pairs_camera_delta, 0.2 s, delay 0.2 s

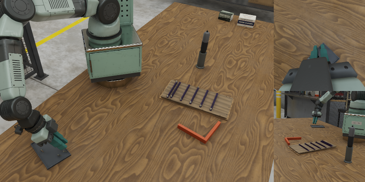R -276 196 936, 48 63 62, 9 66 -74, 12. Camera 809, 1 -76 -65

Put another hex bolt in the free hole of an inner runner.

position x=-2 y=+7 z=+5 rotation rx=+4.7 ry=+10.8 rz=-11.4
